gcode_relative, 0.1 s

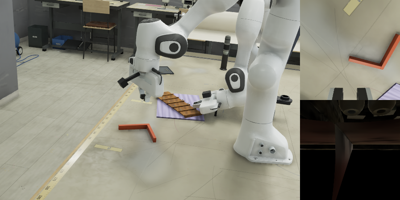R 319 70 40, 93 -4 -36, 5 100 0, 13. L 481 470 200, 0 0 -100, 68 -74 0, 17. Camera 202 1715 701, 19 -91 -37, -97 -23 7

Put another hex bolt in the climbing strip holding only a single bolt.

T1 G91 G1 X0.0 Y0.0 Z3.0 A0.0 B0.0 C0.0 S21.0
